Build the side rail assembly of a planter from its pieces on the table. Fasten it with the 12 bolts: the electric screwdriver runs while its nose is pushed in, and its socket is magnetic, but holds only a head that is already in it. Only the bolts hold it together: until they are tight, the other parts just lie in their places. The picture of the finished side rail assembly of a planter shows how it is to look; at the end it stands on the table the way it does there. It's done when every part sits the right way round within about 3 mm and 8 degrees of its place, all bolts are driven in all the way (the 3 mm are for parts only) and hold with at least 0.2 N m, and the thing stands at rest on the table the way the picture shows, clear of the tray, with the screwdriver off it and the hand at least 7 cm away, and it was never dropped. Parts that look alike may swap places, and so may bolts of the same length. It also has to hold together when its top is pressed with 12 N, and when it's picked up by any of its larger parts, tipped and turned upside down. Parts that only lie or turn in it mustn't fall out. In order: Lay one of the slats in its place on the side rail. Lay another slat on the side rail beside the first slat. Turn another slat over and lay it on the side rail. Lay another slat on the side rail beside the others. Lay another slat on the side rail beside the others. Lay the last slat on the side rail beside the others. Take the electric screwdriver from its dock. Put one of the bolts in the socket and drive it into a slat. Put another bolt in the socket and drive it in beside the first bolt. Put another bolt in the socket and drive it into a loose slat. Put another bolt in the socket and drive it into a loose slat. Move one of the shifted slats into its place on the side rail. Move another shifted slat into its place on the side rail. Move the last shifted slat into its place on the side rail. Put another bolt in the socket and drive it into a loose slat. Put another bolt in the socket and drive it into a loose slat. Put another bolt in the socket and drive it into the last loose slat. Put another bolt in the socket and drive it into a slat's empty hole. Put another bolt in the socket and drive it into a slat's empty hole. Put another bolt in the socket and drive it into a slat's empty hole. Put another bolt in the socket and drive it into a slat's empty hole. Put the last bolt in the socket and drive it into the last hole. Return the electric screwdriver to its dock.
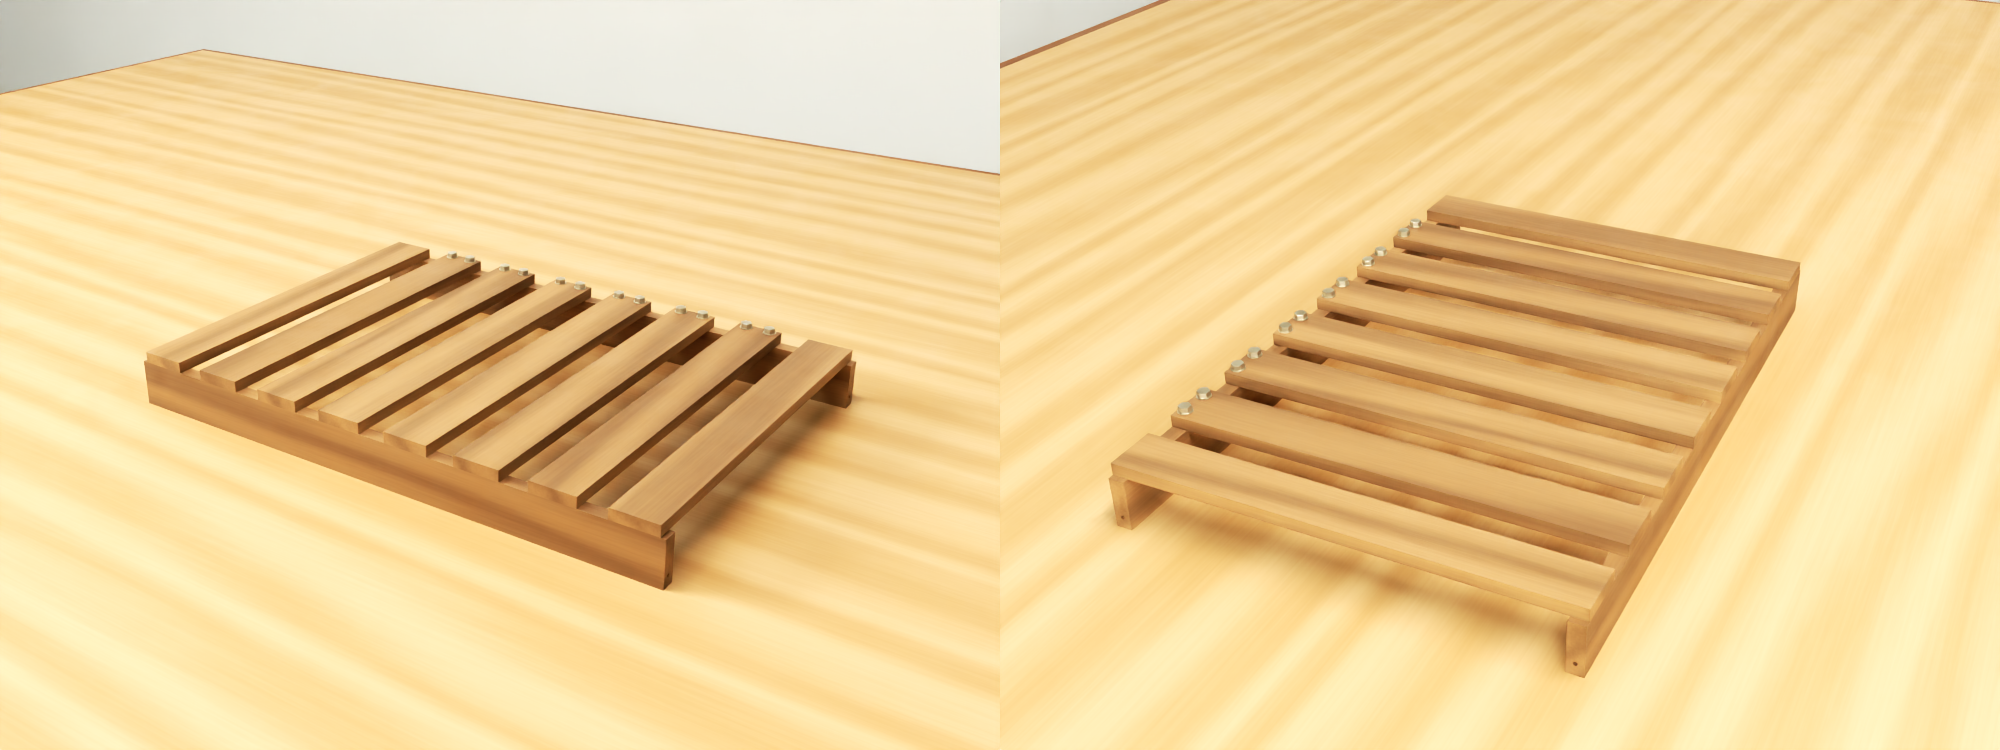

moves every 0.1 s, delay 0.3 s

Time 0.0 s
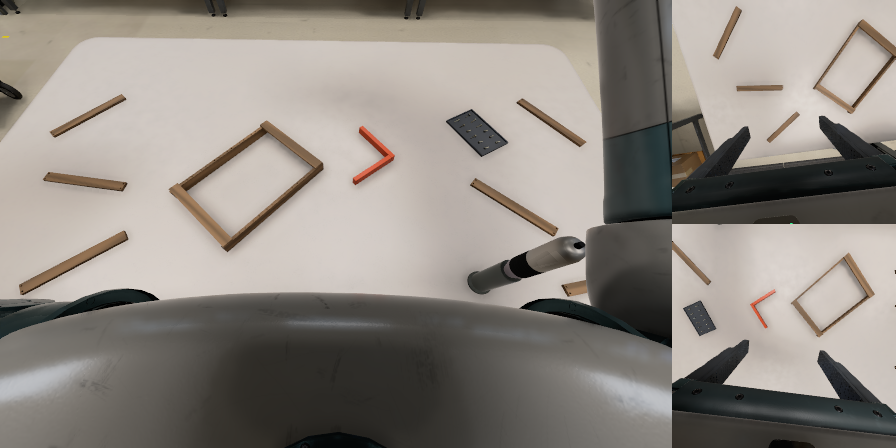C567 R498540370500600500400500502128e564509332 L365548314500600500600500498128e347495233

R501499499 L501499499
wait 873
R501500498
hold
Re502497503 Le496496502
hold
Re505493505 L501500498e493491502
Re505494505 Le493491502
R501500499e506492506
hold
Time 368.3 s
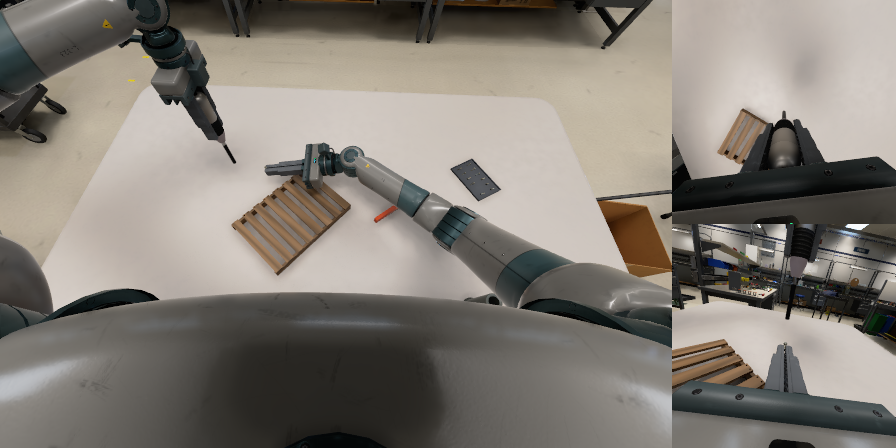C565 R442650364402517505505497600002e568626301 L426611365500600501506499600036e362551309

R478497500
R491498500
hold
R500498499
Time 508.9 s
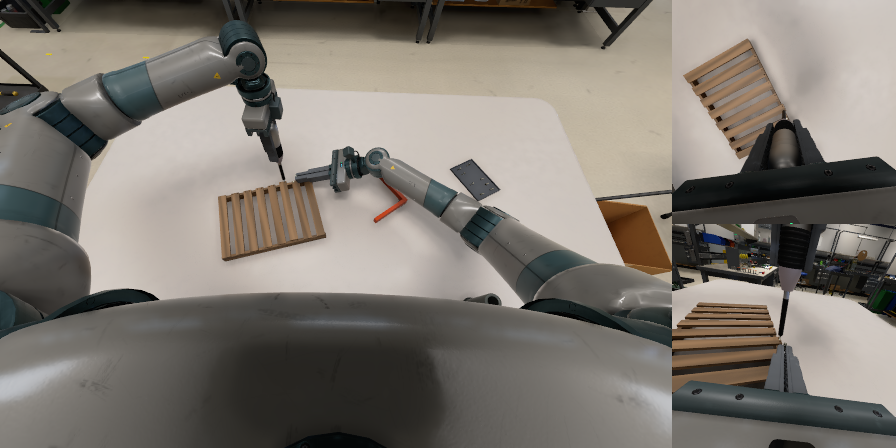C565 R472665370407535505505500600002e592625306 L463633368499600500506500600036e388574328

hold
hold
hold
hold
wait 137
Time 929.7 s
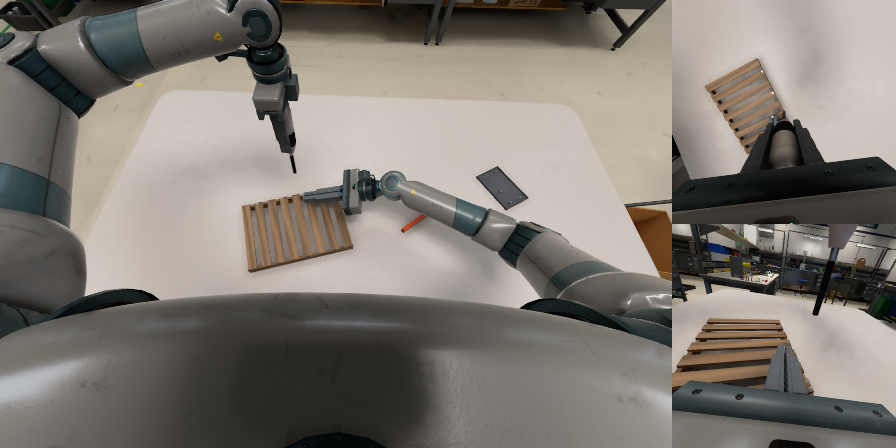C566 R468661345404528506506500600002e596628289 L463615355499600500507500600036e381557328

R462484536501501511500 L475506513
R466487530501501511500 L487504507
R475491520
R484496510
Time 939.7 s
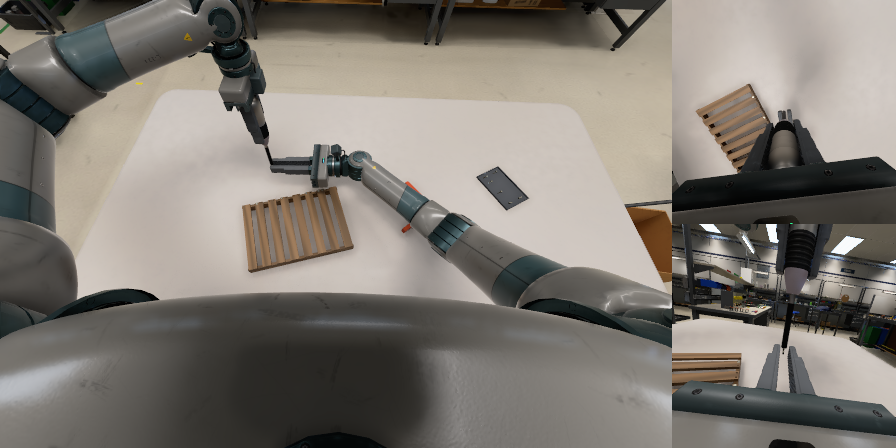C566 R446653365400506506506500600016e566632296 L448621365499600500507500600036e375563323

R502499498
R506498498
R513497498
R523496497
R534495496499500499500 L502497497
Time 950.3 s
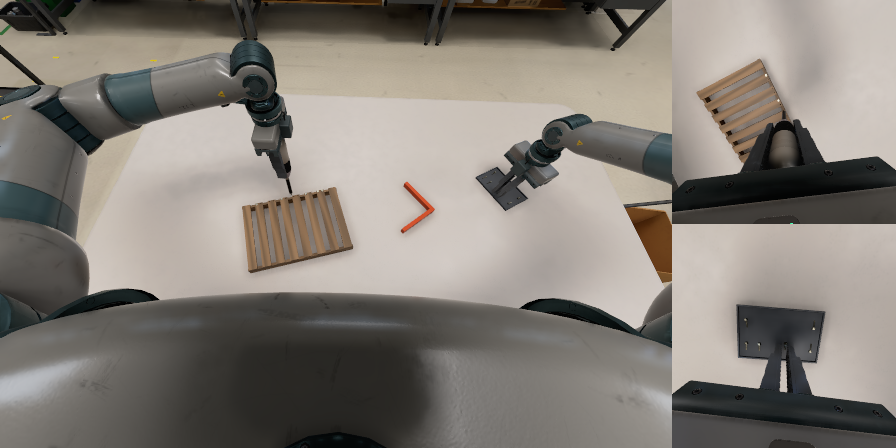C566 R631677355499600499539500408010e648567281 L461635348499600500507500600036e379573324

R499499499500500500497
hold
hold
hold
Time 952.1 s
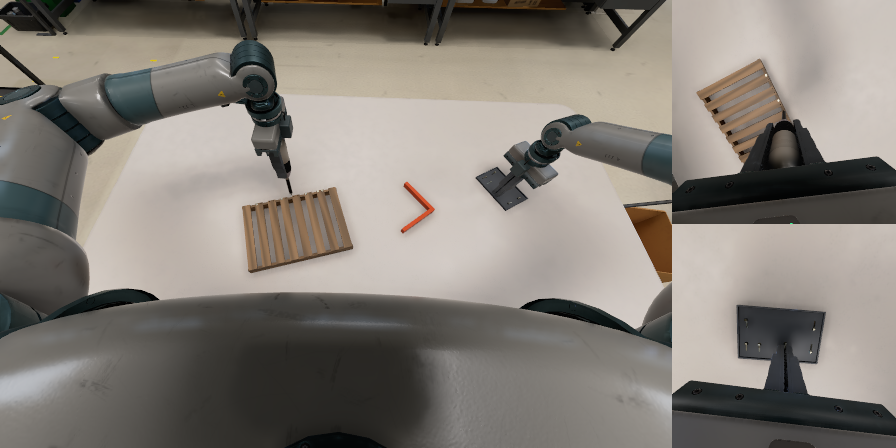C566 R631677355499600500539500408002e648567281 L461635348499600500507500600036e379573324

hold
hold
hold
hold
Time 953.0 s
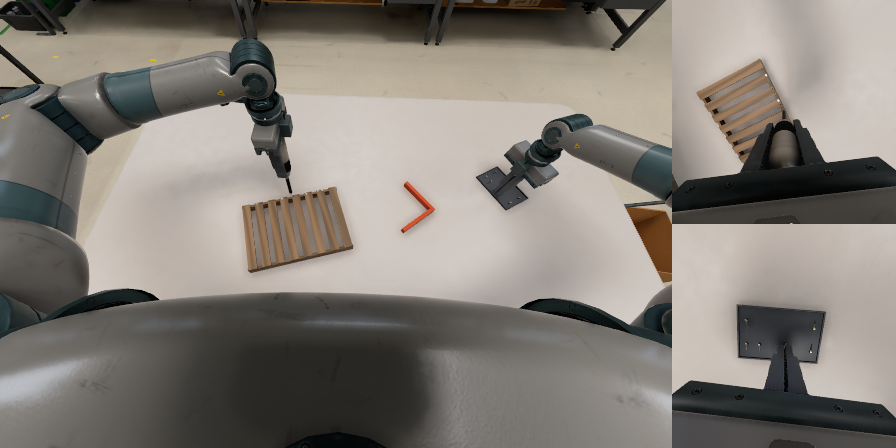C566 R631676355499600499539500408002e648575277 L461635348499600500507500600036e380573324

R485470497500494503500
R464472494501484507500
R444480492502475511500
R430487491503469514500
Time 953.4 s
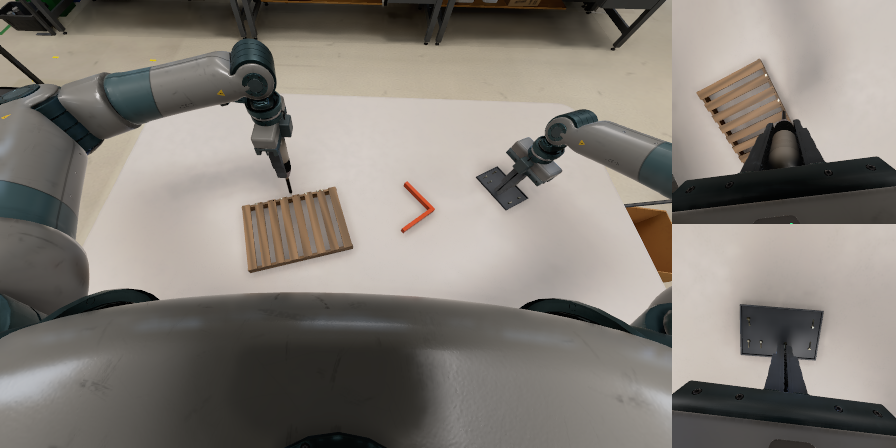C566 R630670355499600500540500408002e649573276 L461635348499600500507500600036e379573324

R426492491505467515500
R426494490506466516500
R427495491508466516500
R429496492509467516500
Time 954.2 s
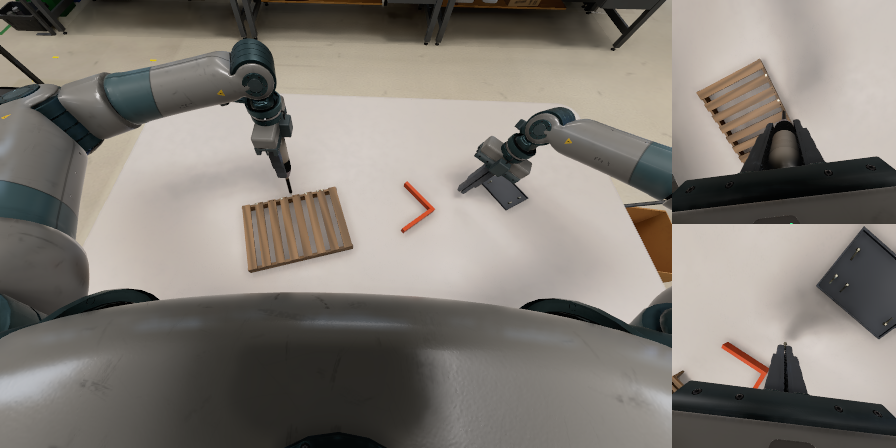C566 R591664350472596501582525449002e649575276 L461635348499600500507500600036e380573324

R426494489516470515500
R426493489517470515500
R426494489519471515500
R426495489520472515500
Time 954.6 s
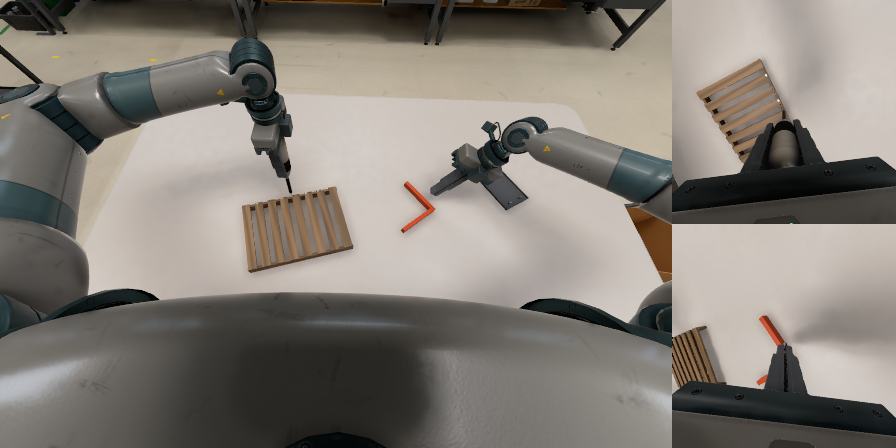C566 R568663347457590502589543484002e646579278 L461634348499600500507500600036e380573324

R427496489521473514500
R427496489522473514500e479526513
R428496489523474514500
R429495490524475514500
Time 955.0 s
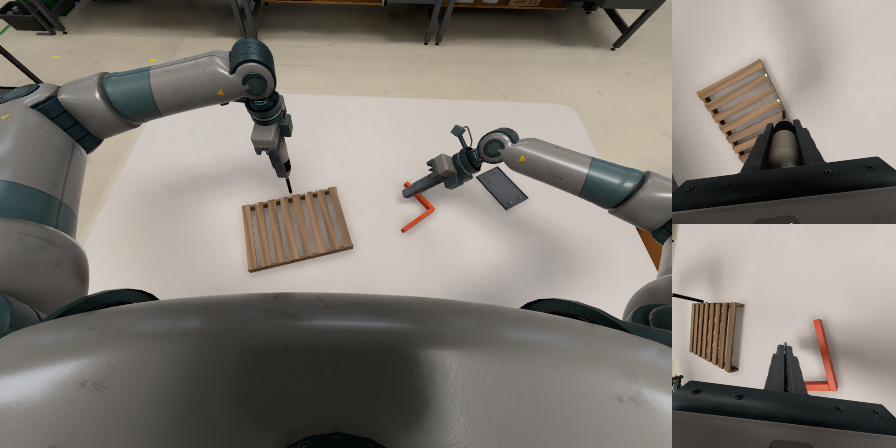C566 R543662344440580503578557526002e641588282 L461634348499600500507500600036e380573324

R430495490525476514500
R431495490526477514500
R430495489527479514500
R428494489528480515500 L500498499
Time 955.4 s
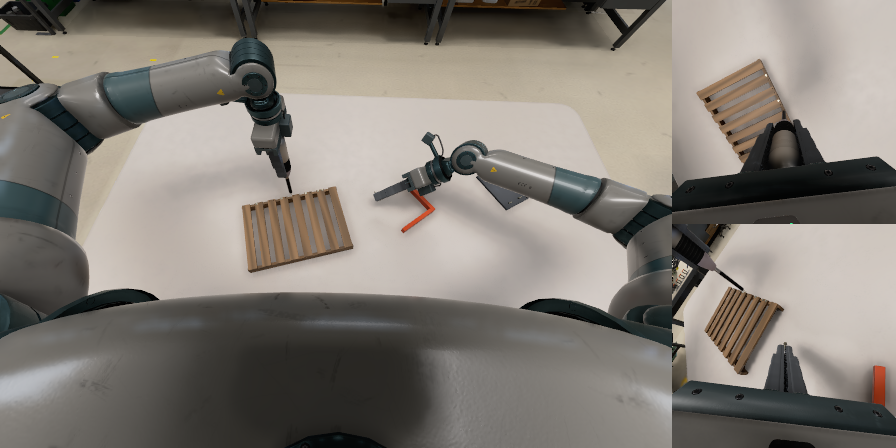C566 R521661341428570504557556560002e634596285 L461634348499600500507500600036e380573324

R427493490529481514500
R429494490530482514500e461534508
R430495489530483513500
R430497489529485513500
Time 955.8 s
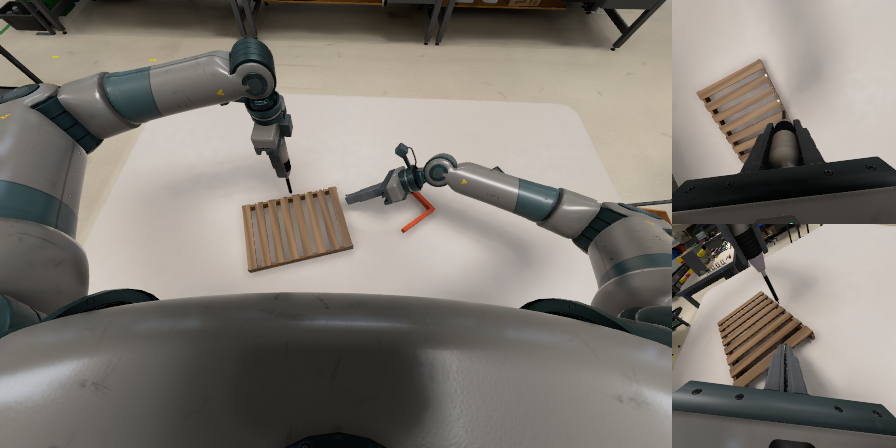C566 R499660338417556505533540586002e624607288 L461634348499600500507500600036e380573324

R434501490526487512500
R443506492522490510500
R457510495517494507500
R472510498
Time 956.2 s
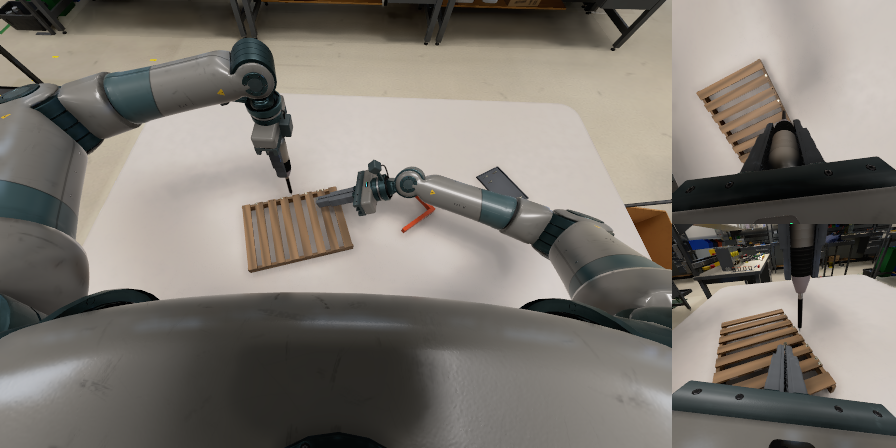C566 R477659335410543505512514598002e610618290 L461634348499600500507500600036e380573324

R485508499505499502500
hold
hold
hold
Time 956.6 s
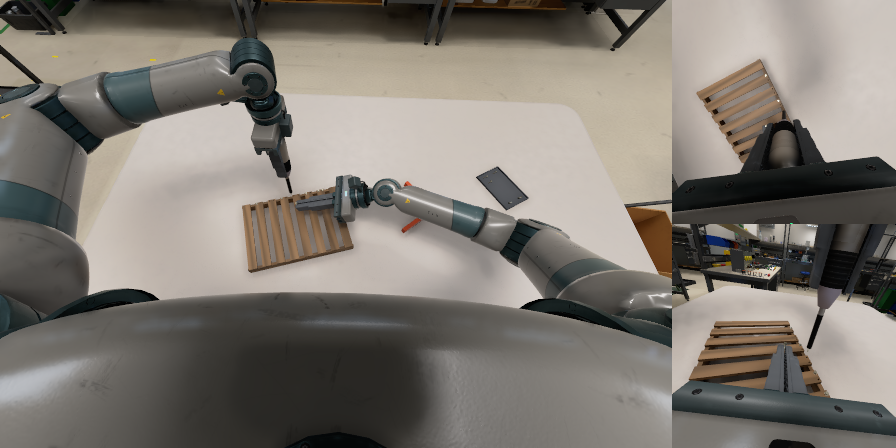C566 R466663334407536506506500600002e601625289 L461634348499600500507500600036e380573324

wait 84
L502498499
L504498499
L505500499
L505502499
L504503498
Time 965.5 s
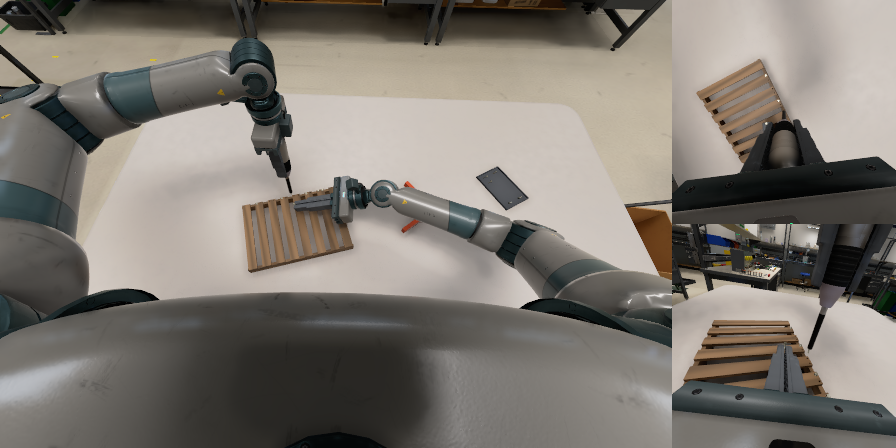C566 R465663334407536506506500600002e601626289 L461634348499600500507500600036e380573324

L503503498
L502503498
L501503499
L500503499
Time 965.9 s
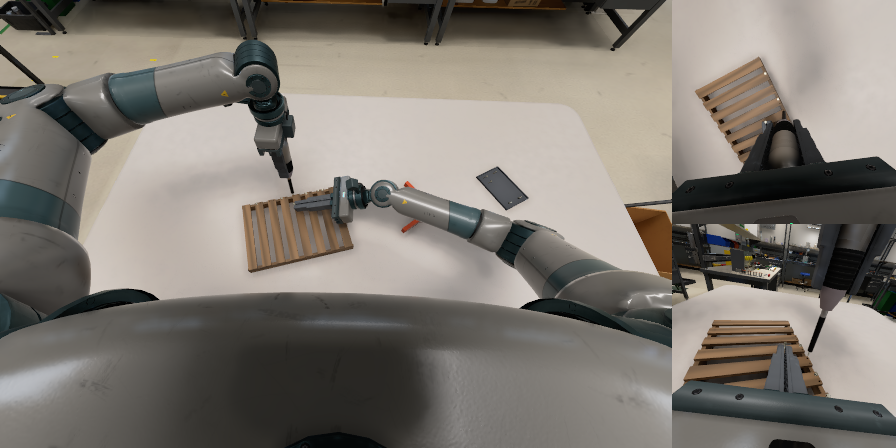C566 R465663334407536506506500600002e601626289 L462636348499600500506500600036e381574324

L500502499
hold
hold
hold
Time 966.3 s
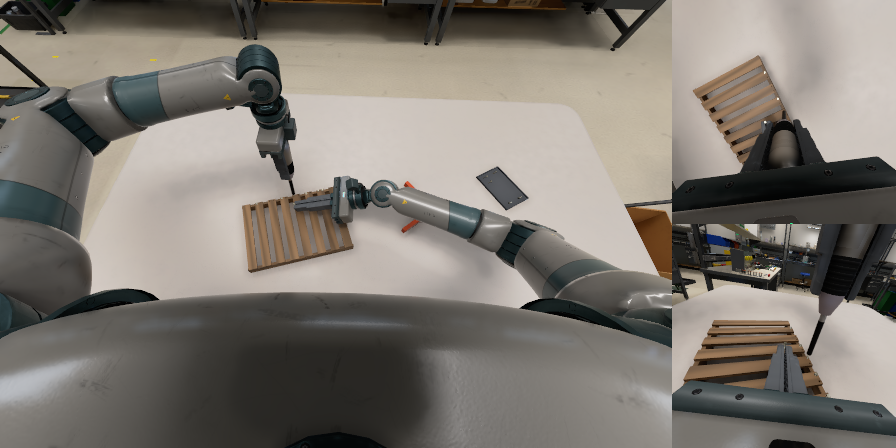C566 R465663334407536506506500600002e601626289 L463637348499600500507500600036e382574324

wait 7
Le502509498
hold
hold
hold
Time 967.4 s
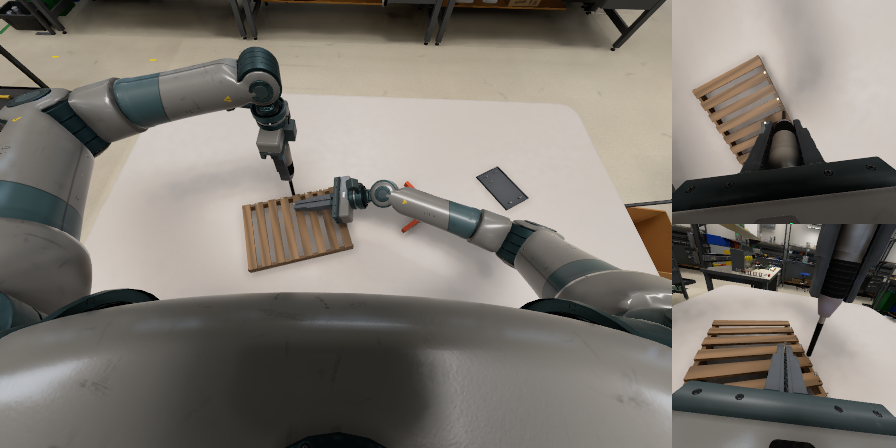C566 R465663334407536506506500600002e601626289 L463638348499600500507500600036e382575324

L500499499
L500500499
hold
L500500499
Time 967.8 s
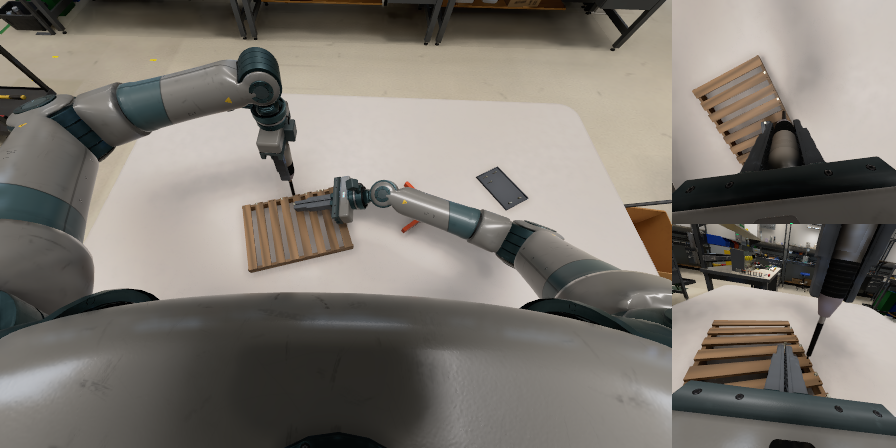C566 R465663334407536506506500600002e600626289 L463638348499600500507500600036e382577324

hold
L500500498
hold
hold
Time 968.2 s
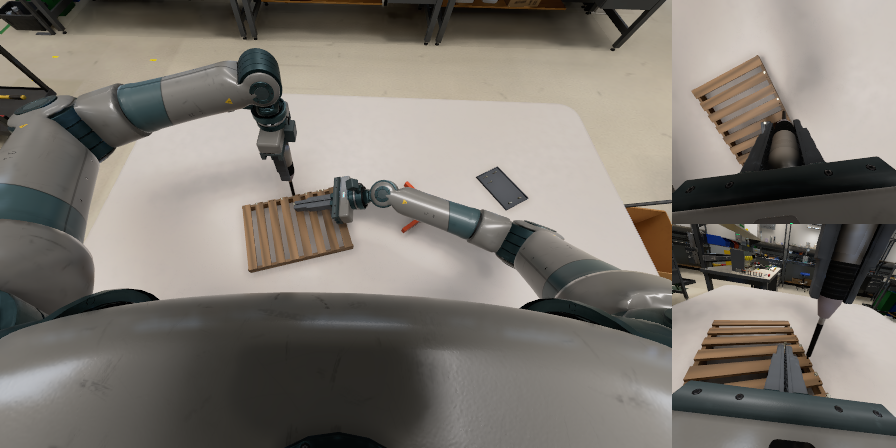C566 R465663334407536506506500600002e600626289 L463638348499600500507500600036e382577323

hold
hold
hold
hold
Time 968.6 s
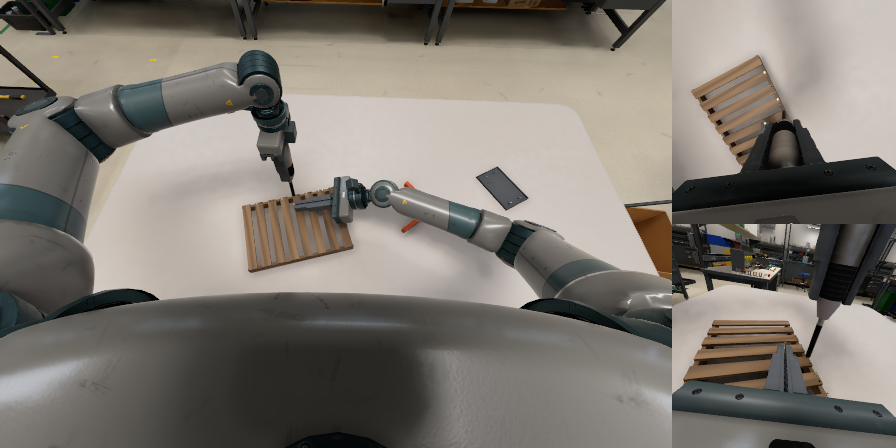C566 R465663334407536506506500600002e600626289 L463639348499600500507500600036e382578323

hold
hold
L500499499
hold
hold
hold
hold
L500499499
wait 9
L500498499
hold
L500499499
hold
hold
hold
hold
L500498499
hold
L500499499
hold
hold
hold
hold
hold
L500498499
hold
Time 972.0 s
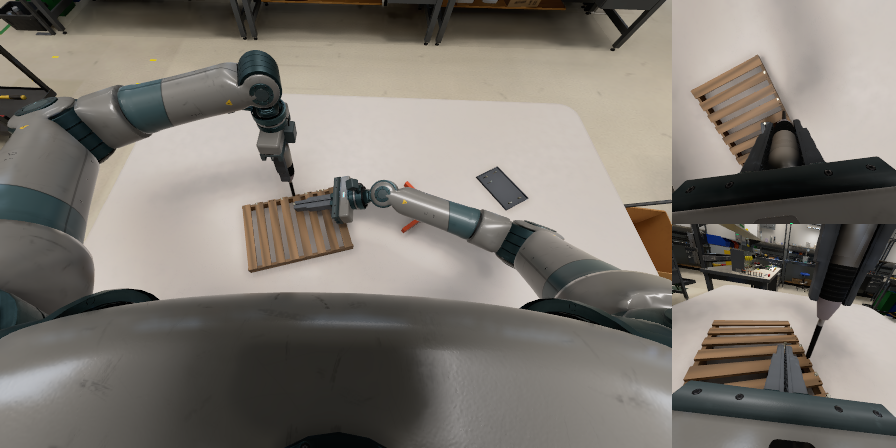C566 R465663335407536506506500600002e600626289 L463639348500600500507500600036e382578323

L500499499
hold
hold
L500498499
hold
L500499499
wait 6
L500498499
hold
R502501500 L500499499
R503504500
R503506500
R502507500
R501506500 L500498499
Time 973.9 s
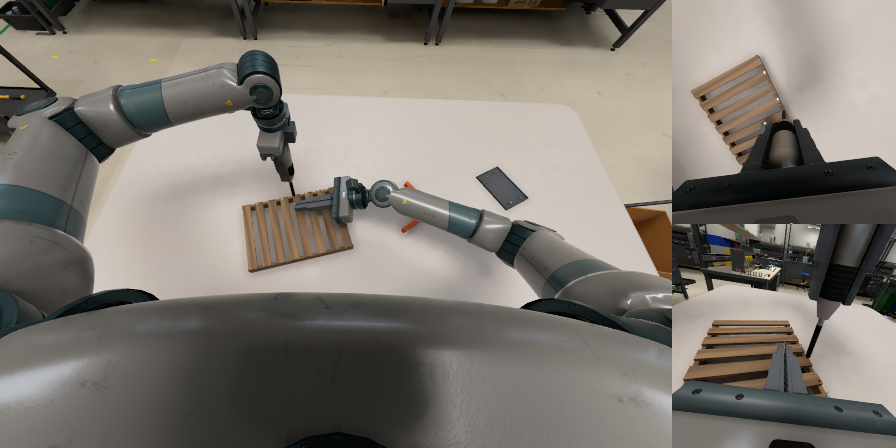C566 R465664335407536506506500600002e600626289 L463639348500600500507500600036e382578323

R501505500
R500503499 L500499499
R500502499
hold
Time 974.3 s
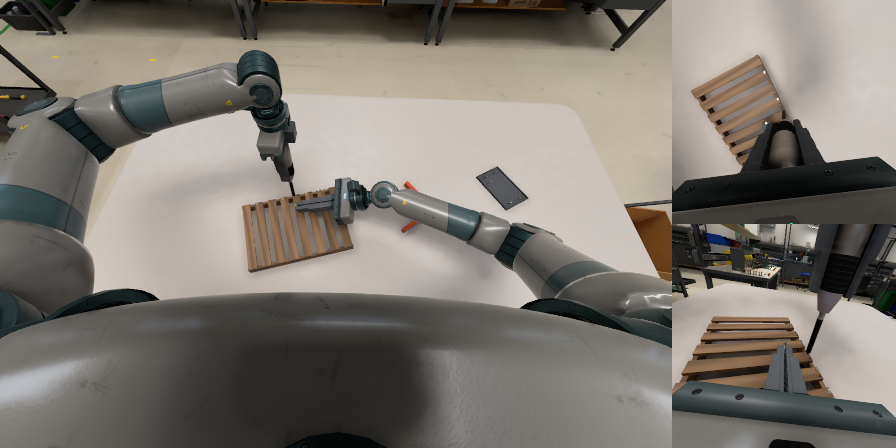C566 R466666335407536506506500600002e600627288 L462639348500600500507500600036e382578323

R500501499
R501501499
hold
R501502498
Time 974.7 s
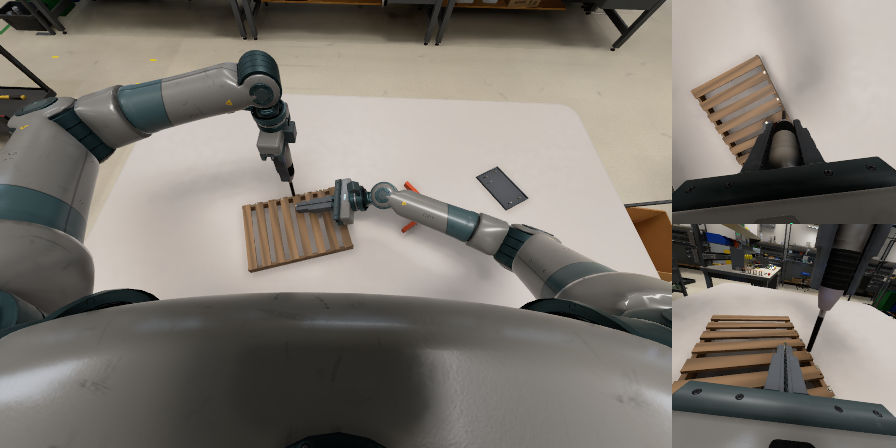C566 R466667335407536506506500600002e600627287 L463639348500600500507500600036e382578323

hold
hold
hold
hold
L500498499
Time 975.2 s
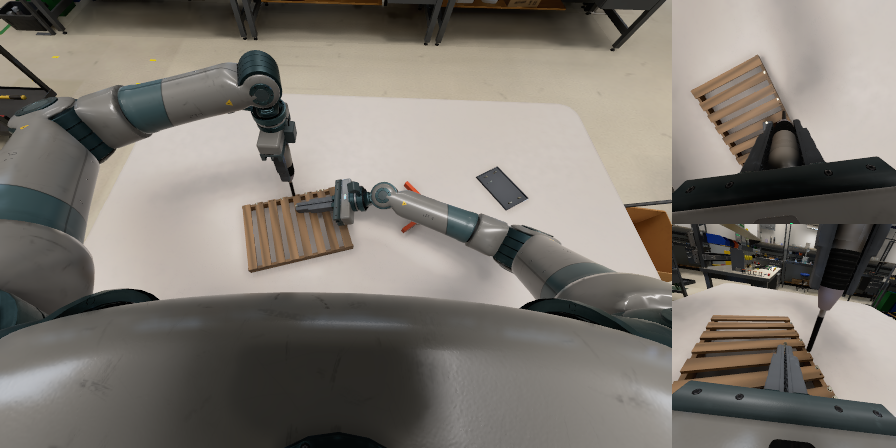C566 R466667335407535506506500600002e600628287 L463639348500600500507500600036e382578323

hold
L500499499
Re496506495
hold
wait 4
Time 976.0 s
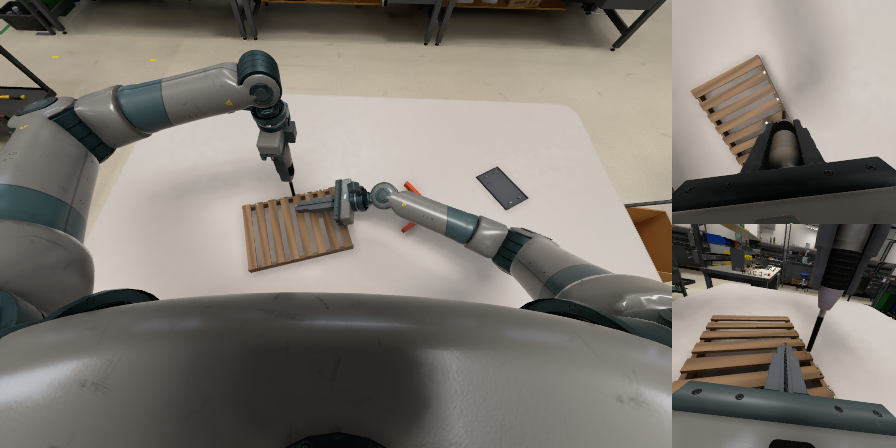C566 R466667335407535506506500600002e599629285 L463639348500600500507500600036e382578323

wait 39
L500500499
L500501499
L500502499
L500503499
hold
L499502498
L499502498
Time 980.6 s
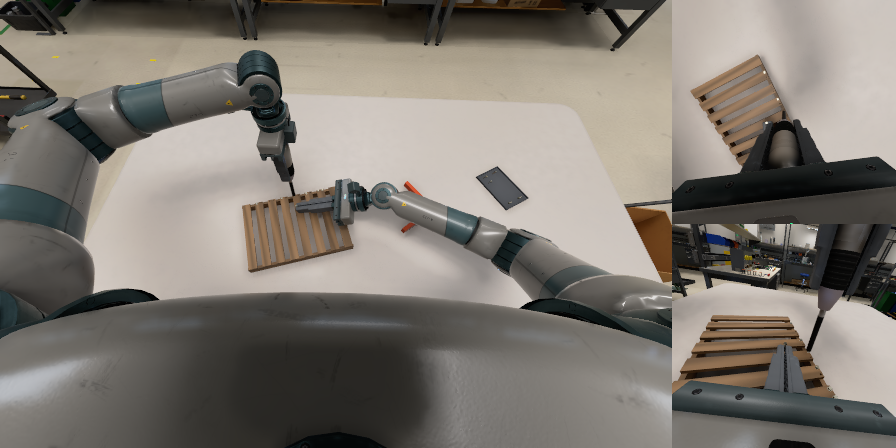C566 R466667335407535506506500600002e599629285 L463639348500600500507500600036e382578323

hold
hold
L500503499
hold
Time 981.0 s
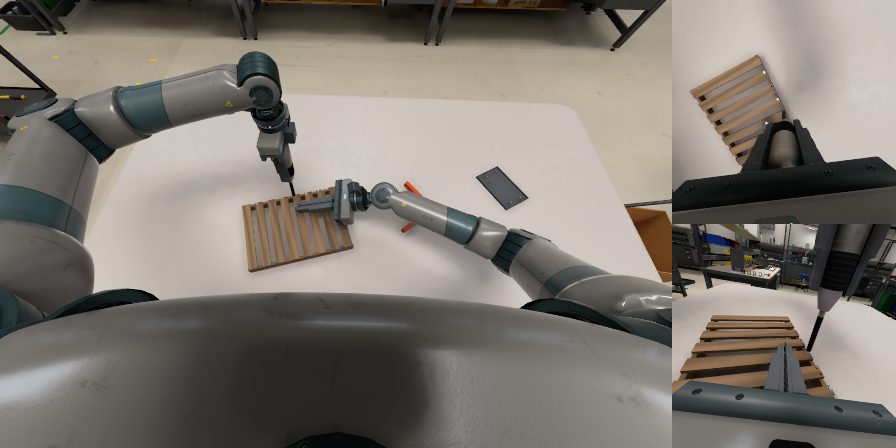C566 R466667335407535506506500600002e599629285 L462639348500600501507499600036e381578323

hold
hold
hold
hold
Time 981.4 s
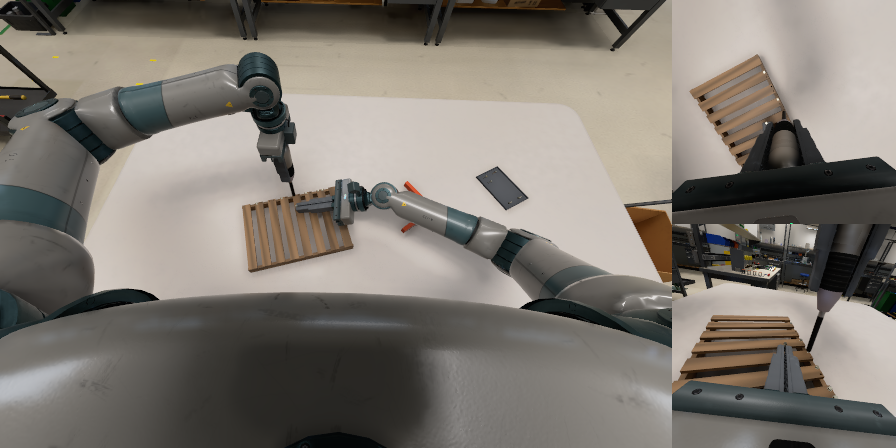C566 R466667335407535506506500600002e599629285 L462640348500600501507499600036e381578323

hold
R500502499 L499502498
hold
hold
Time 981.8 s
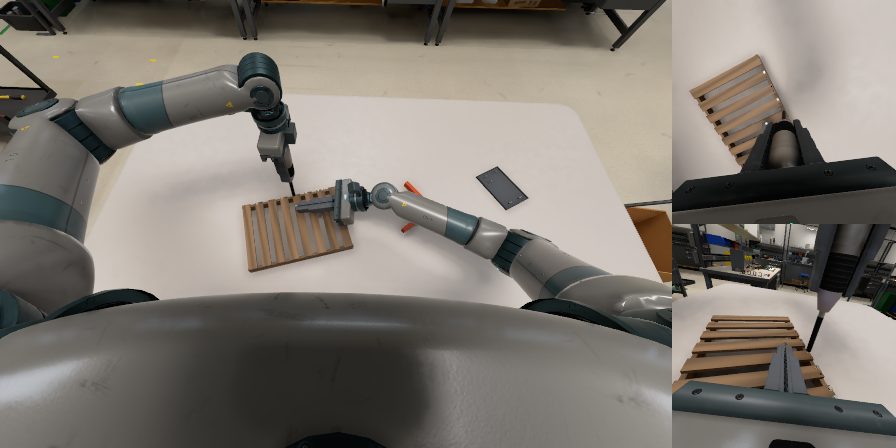C566 R466667335407535506506500600002e599629285 L462640348500600501507499600036e381578323

L499503499
hold
hold
hold
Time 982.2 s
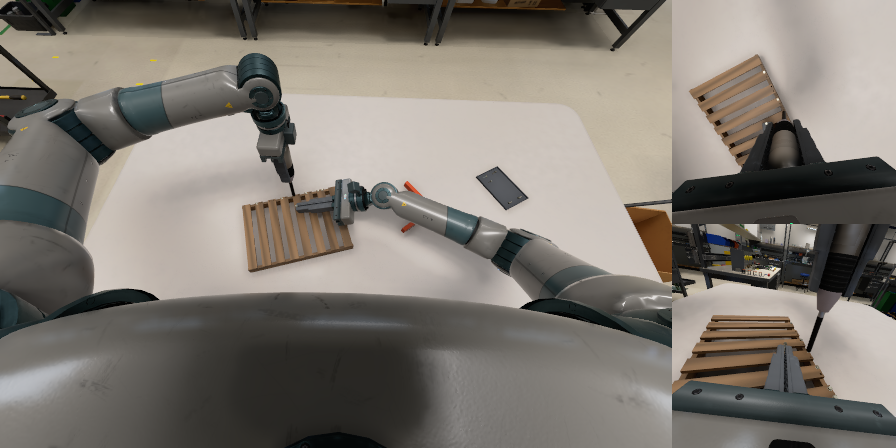C566 R466667335407535506506500600002e599629285 L462640348500600501507499600036e381578323

hold
hold
hold
hold
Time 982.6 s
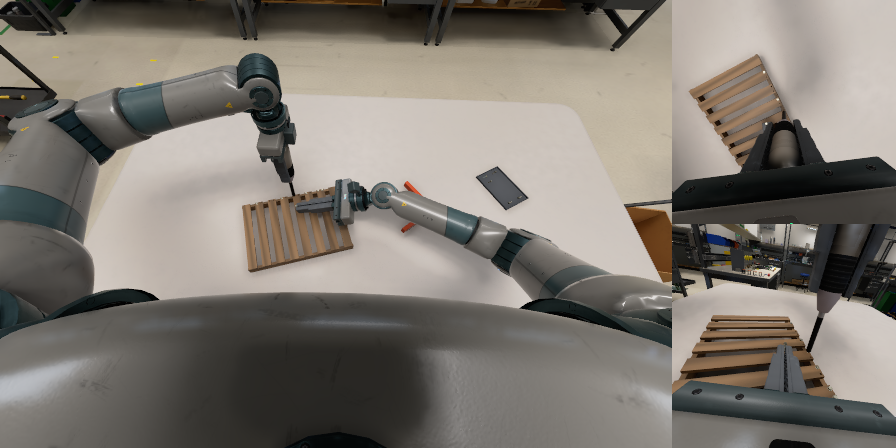C566 R466667335407535506506500600002e599629285 L462640348500600501507499600036e381578323

hold
hold
hold
Le504513498
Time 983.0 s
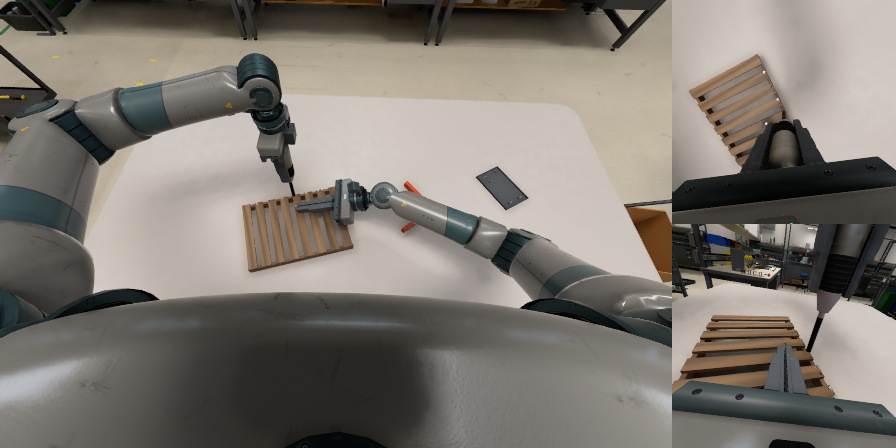C566 R466667335407535506506500600002e599629285 L462640348500600501507499600036e381579323

hold
hold
hold
hold
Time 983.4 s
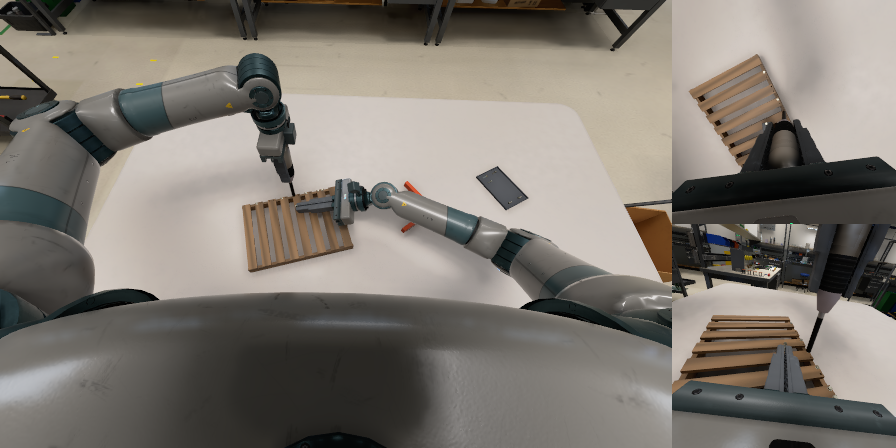C566 R466667335407535506506500600002e599629285 L462640348500600501506499600036e381581323

L500503498
hold
hold
hold
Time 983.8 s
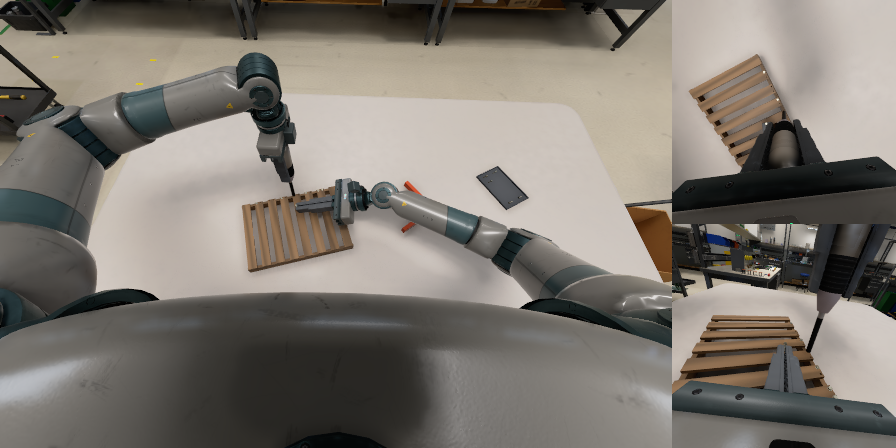C566 R466666335407535506506500600002e599629285 L462640348500600501506499600036e382581322

L499502499
hold
hold
L499503499
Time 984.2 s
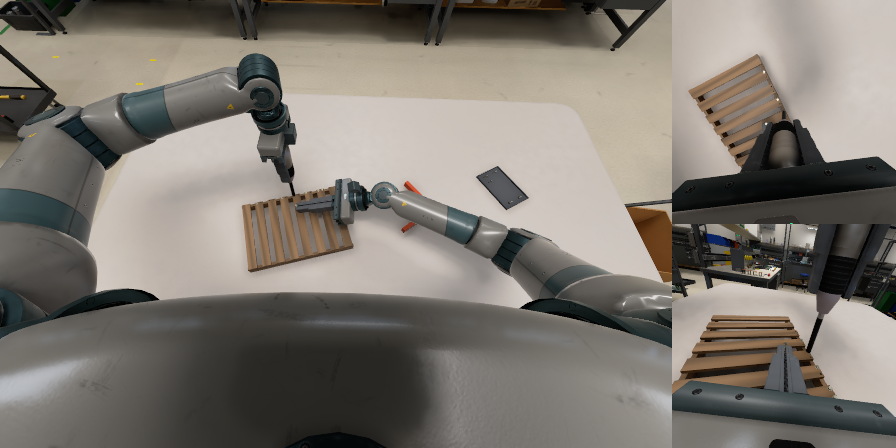C566 R466666335407535506506500600002e599629285 L462640348500600501506499600036e382581322

hold
hold
hold
hold
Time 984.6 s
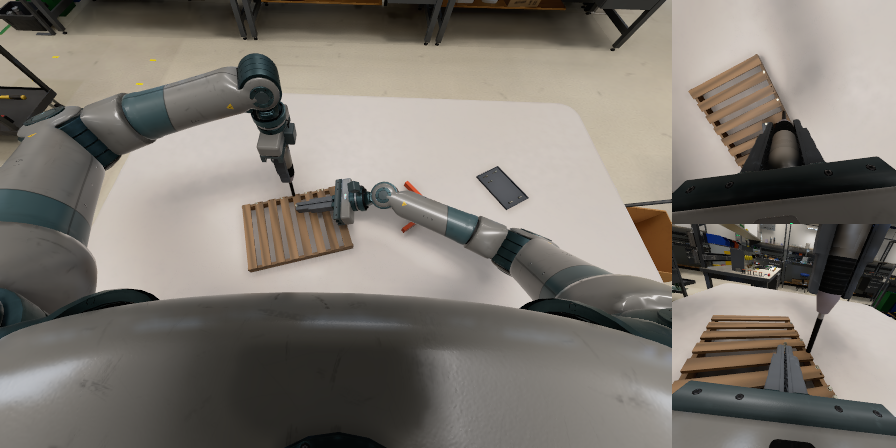C566 R466666335407535506506500600002e599629285 L462640348500600501507499600036e382581322

hold
hold
hold
hold
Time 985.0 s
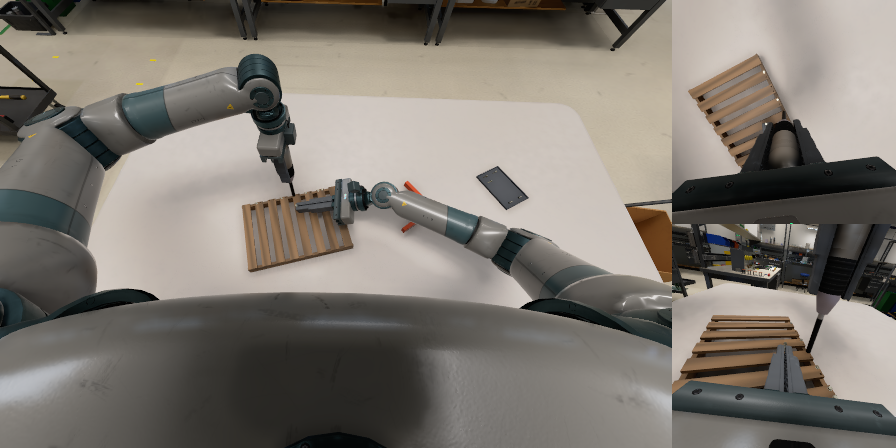C566 R466666335407535506506500600002e599629285 L462640348500600501507499600036e382581322

L500503498
hold
hold
hold
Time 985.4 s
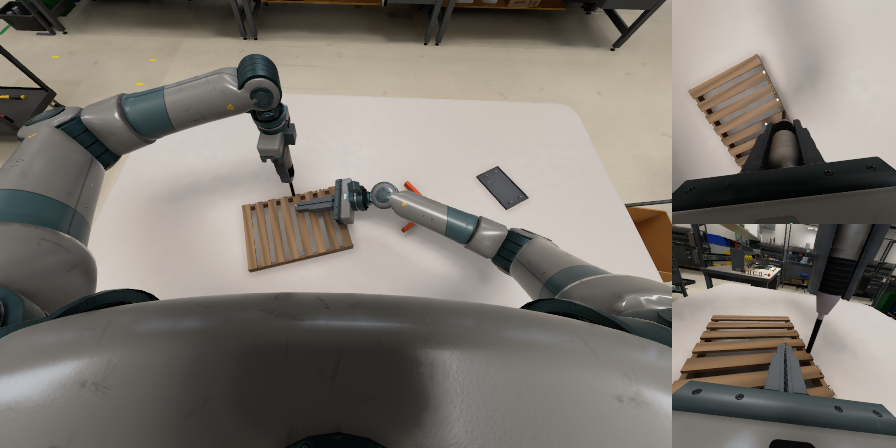C566 R466666335407535506506500600002e599629285 L462640348500600501506499600036e382581322

hold
hold
hold
hold
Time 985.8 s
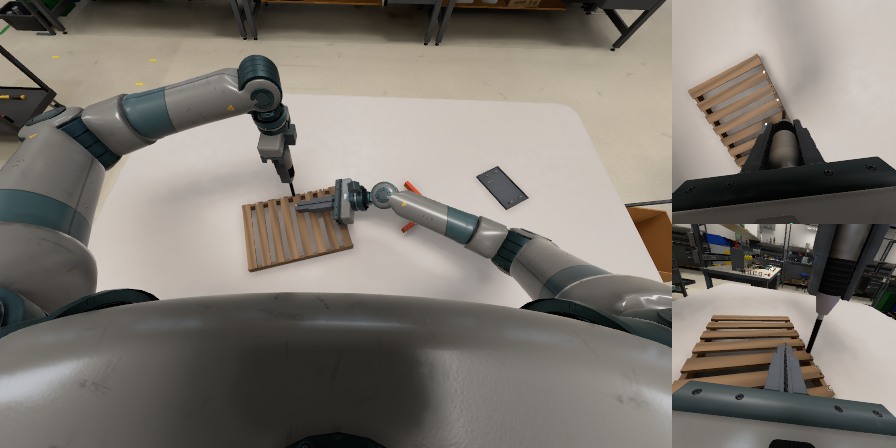C566 R466666335407535506506500600002e599629286 L462641348500600501506499600036e382582322

hold
hold
hold
hold
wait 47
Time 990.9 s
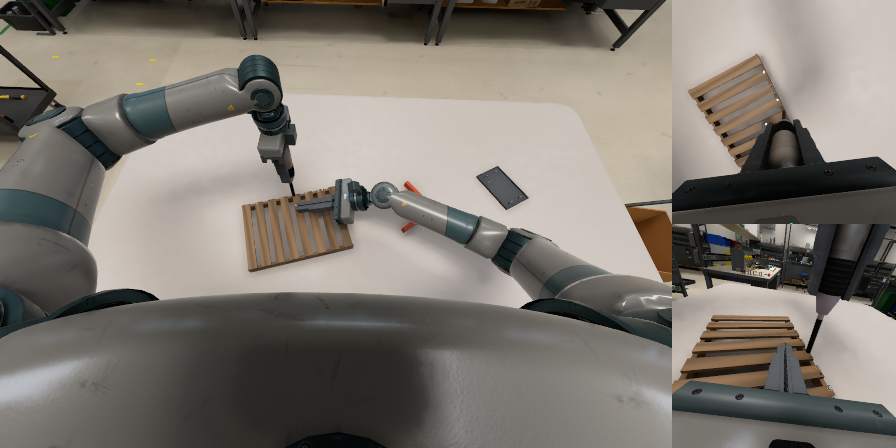C566 R466666335407535506506500600002e599629286 L462641348499600501506499600036e382582322

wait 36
L499502499
L499501499
L499499499
L500496499
L500494498
L500492498
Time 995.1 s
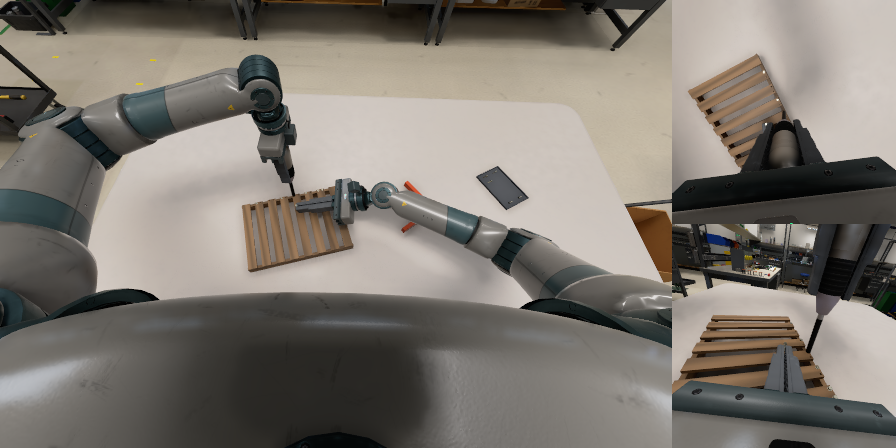C566 R466666335407535506506500600002e599629286 L462640348500600501507499600036e382582322

L500483498
L500468497e501481507
R500500499 L500454497e499464511
R500498499 L501445497e498454513
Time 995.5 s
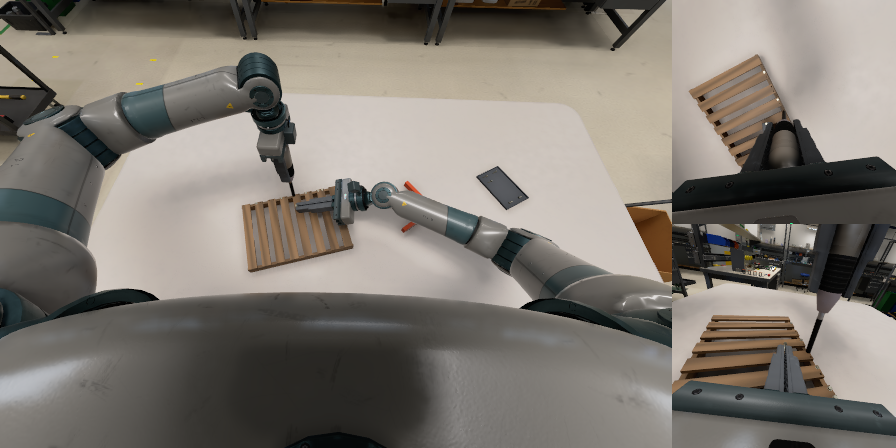C566 R466666335407535506506500600002e599629285 L462639348500600501507499600036e382581322

R498493502500500500500 L496443503e494444511
R495487507500500502500 L487447512
R489481517501500505500 L476458523
R482481528501500509500 L465476533e481477492
